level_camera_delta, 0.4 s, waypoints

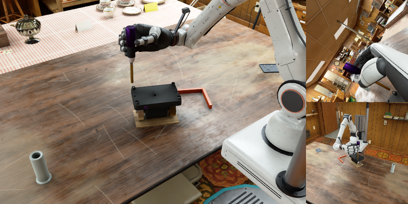R -75 451 966, -41 -15 -90, -91 -3 42, 27, tips 20 40 176, 29 90 177, 6 89 178, -18 87 172, -39 88 155. Camera 766, 0 60 80, 100 0 0

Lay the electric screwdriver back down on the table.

R500497500500500500485t501534488i499483494m501487494r501495498l500500500
